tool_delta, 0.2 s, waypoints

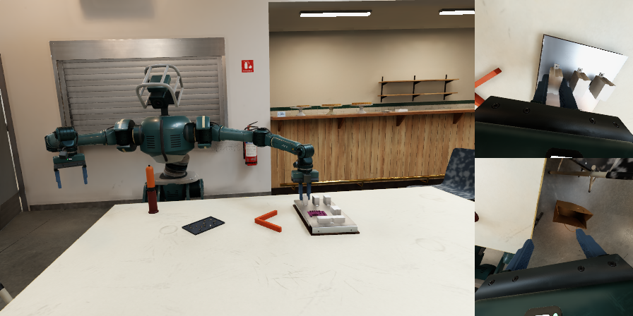R -707 286 1126, 0 100 0, -83 0 -56, 84. L 286 402 1180, 0 100 0, 100 0 1, 21. Base. Camera 467, -1 18 98, 100 4 0

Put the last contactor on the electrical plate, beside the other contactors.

L501499503501500499490 B500500500
